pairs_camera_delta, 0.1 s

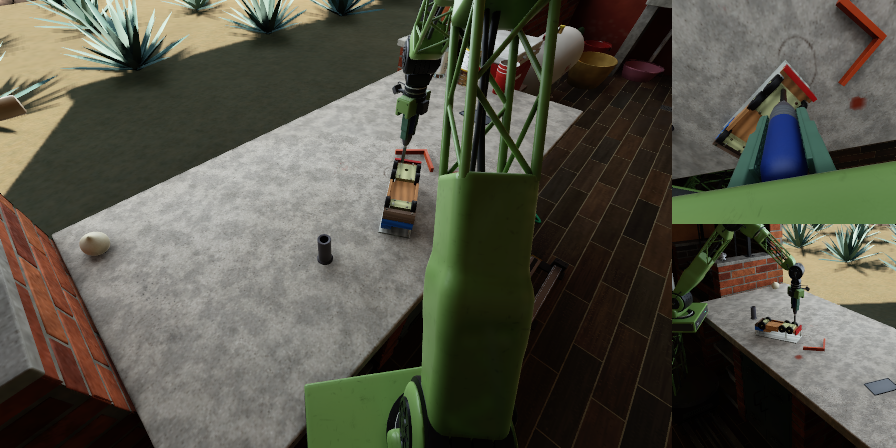R 236 -288 981, 2 69 72, 70 -53 48, 32. Base. Head -8 48. Camera 740, 0 -67 -74

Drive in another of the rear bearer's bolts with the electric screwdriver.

position x=+0 y=+3 z=+3 rotation rx=+0.0 ry=+0.1 rz=-0.1 grip=-32 | base forward=+0 left=+0 turn_left=+0.0 | head pan=+0.1 tilt=+0.0
